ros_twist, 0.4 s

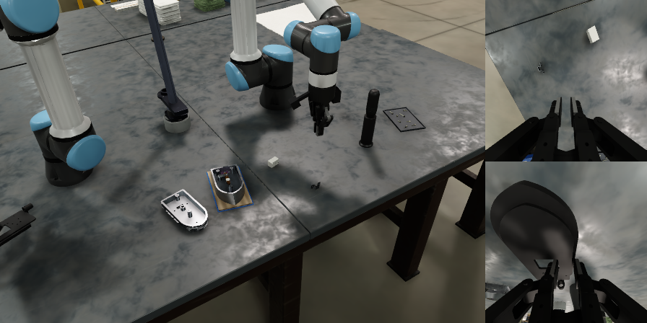R 281 -651 79, -16 39 -91, -89 -46 -4, 24. L 501 276 171, 0 0 -100, -97 26 0, 14. Camera 1306 -400 865, -70 36 -62, 49 87 -5

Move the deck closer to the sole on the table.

right_twist: {linear: {x: 0.004, y: 0.233, z: -0.001}, angular: {x: -0.20, y: -0.19, z: 0.88}}
right_gripper: {position: 0.000}
left_twist: {linear: {x: 0.000, y: 0.001, z: 0.000}, angular: {x: 0.00, y: 0.00, z: 0.00}}
left_gripper: {position: 0.014}
